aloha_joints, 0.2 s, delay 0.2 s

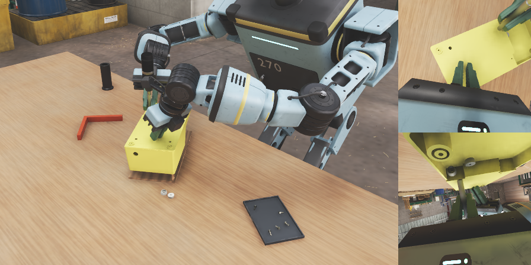R joints 83 58 -54 125 -126 42 21, 552 -151 153, 64 61 -46, -70 72 -3, 11. L joints 109 10 -67 67 -92 79 -38, 612 -45 126, 0 -51 -86, -100 0 -1, 8. Torso joints 333. Base. Camera 1160 668 656, -61 -61 -51, -71 70 0
[1.904, 0.169, -1.163, 1.162, -1.602, 1.372, -0.664, 0.07, 1.442, 1.018, -0.945, 2.180, -2.195, 0.735, 0.365, 0.10, 0.333, 0.000, 0.000, 0.000]

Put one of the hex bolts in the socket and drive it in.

[1.894, 0.163, -1.175, 1.146, -1.609, 1.372, -0.670, 0.08, 1.442, 1.014, -0.946, 2.173, -2.195, 0.731, 0.361, 0.00, 0.333, 0.000, 0.000, 0.000]
